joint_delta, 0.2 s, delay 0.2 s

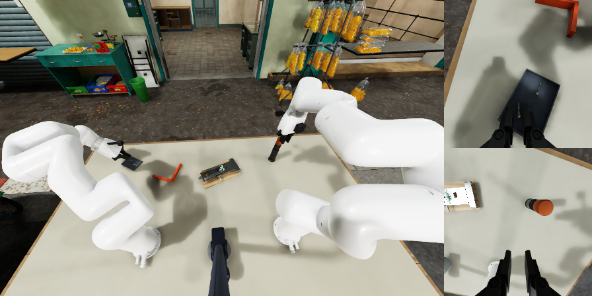R joints -27 -29 19 132 9 76 -30, 399 -352 292, -1 0 -100, 29 -96 0, 21. L joints -41 44 5 87 25 75 -139, 547 568 49, 0 -59 -81, -100 1 0, 13. Camera -83 -6 805, 65 -5 -76, -8 -100 0

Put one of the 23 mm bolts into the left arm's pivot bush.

L499511500505503484496500
